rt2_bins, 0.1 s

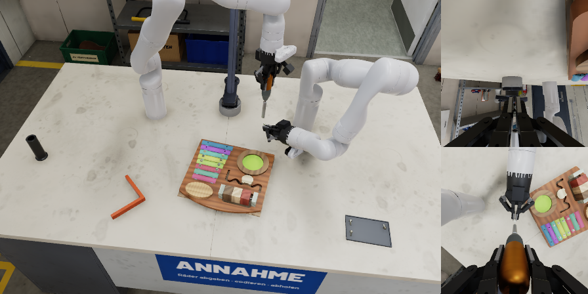R 166 146 301, 1 2 -100, 77 -64 -1, 34. L 190 171 88, -65 -64 -42, 70 -71 0, 4. Camera 1191 87 1103, -65 -7 -75, -11 99 0

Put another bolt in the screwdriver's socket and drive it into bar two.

0 128 128 128 128 128 128 255 127 128 128 128 128 128 255
